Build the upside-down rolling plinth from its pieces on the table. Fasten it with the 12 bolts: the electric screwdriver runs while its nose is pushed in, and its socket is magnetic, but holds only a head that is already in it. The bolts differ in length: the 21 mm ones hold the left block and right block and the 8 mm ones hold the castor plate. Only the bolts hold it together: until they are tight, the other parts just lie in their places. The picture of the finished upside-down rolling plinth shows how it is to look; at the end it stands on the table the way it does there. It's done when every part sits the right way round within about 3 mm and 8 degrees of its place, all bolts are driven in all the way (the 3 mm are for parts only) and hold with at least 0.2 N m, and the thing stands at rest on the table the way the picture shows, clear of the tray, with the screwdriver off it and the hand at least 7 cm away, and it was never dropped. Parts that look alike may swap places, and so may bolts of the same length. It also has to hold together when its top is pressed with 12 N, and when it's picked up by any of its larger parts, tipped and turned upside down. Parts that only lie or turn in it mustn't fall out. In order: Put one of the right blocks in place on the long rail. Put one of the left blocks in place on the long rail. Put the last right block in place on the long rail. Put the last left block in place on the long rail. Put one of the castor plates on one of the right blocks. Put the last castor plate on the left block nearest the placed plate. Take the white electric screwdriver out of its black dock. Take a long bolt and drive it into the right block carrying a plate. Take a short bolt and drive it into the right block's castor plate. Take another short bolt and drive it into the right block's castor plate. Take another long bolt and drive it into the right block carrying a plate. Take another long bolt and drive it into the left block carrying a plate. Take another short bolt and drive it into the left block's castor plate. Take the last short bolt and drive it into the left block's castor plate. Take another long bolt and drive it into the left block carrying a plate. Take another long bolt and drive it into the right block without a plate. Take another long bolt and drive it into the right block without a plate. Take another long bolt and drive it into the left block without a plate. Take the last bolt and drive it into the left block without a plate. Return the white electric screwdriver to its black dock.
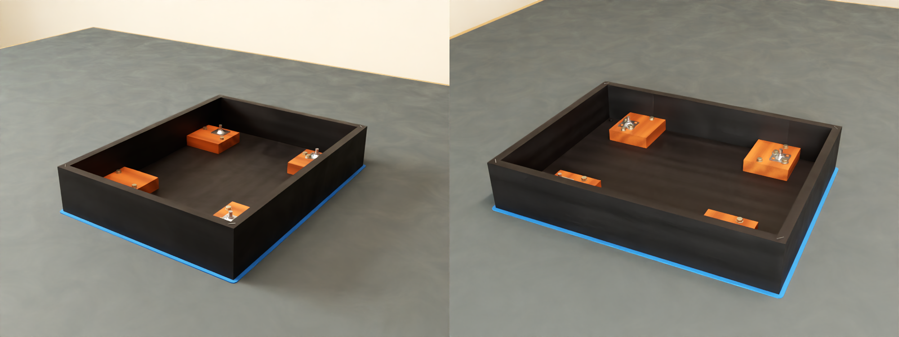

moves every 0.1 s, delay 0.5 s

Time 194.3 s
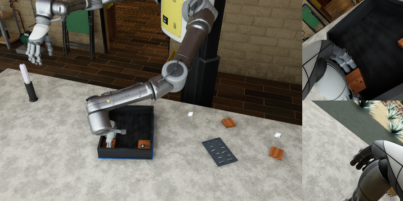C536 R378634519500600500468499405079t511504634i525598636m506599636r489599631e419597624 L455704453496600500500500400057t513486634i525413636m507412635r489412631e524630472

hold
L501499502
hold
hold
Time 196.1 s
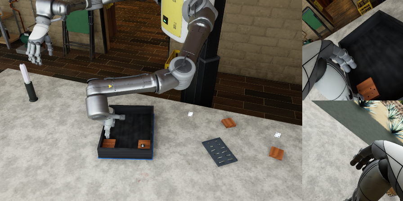C536 R378634519500600500468499405079t511504634i525598636m506599636r489599631e419597624 L455687453496600501500501400057t513486634i525413636m507412635r489412631e530625468

hold
hold
hold
hold
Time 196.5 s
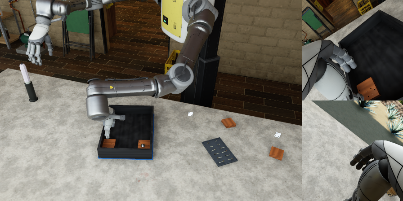C536 R378634519500600500468499405079t511504634i525598636m506599636r489599631e419597624 L455687453496600501500501400057t513486634i525413636m507412635r489412631e527634473

hold
hold
hold
hold
hold
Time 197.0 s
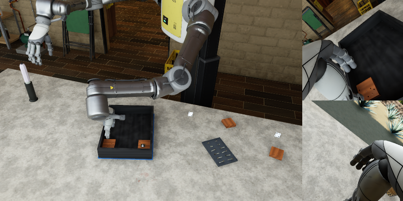C536 R378634519500600500468499405079t511504634i525598636m506599636r489599631e419597624 L455687453496600501500501400057t513486634i525413636m507412635r489412631e527636474

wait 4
L507498501500499500500
L517498500500498500500e518500493
L531499499500495500500e537497485
L543499499500493500500e553492480
L551499499501492500500t500501500i500499499m500499500r500499500e561490481
L554499500501492500500
L555499500501491500500t500501500i500499500
L555498500501491500500t500501500
